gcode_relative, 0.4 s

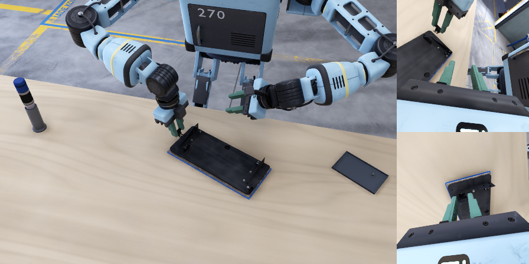R 453 -84 88, -6 16 -98, -92 37 12, 24. L 380 74 170, -26 -78 -57, -91 0 42, 38. Base. Camera 1260 165 959, -67 -15 -72, -22 97 1

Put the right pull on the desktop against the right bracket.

T1 G91 G1 X13.1 Y-12.1 Z-7.3 A-7.2 B-1.9 C-1.2 S18.1
